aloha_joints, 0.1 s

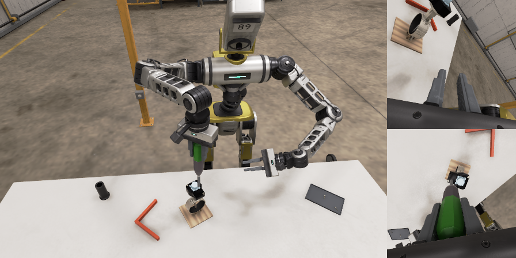R joints 119 31 -107 71 -66 96 69, 521 -201 404, 1 0 -100, -53 -85 0, 31. L joints 49 41 -70 93 -50 51 -42, 402 6 187, -16 -93 -33, -78 -9 62, 20. Torso joints 457. Base. Camera 1019 -227 944, -76 2 -65, 5 100 -3
[0.856, 0.711, -1.223, 1.626, -0.879, 0.896, -0.728, 0.18, 2.071, 0.548, -1.867, 1.242, -1.160, 1.684, 1.212, 0.28, 0.457, 0.000, 0.000, 0.000]

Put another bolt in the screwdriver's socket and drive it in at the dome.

[0.945, 0.776, -1.322, 1.632, -0.868, 0.894, -0.469, 0.19, 2.051, 0.535, -1.880, 1.195, -1.175, 1.671, 1.224, 0.01, 0.457, 0.000, 0.000, 0.000]
